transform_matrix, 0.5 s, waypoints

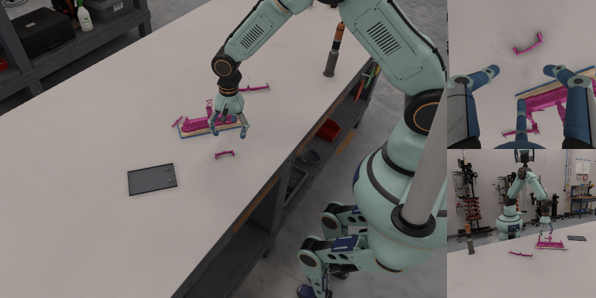R 460 127 78, -5 -1 -100, 99 -9 -5, 83, tips 0 -50 147, 43 25 147, -43 25 146. Base. Camera -13 787 836, 42 -55 -73, -80 -60 -1
matrix: 0.092 0.995 -0.049 0.460 0.996 -0.093 -0.014 0.127 -0.019 -0.048 -0.999 0.078; gripper: 0.083; thumb: 0.000 -0.050 0.147; index: 0.043 0.025 0.147; middle: -0.043 0.025 0.146
base: 0.000 0.000 0.000

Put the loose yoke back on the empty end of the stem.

matrix: -0.378 0.926 -0.005 0.466 0.926 0.378 0.001 0.165 0.003 -0.004 -1.000 0.040; gripper: 0.084; thumb: 0.000 -0.049 0.147
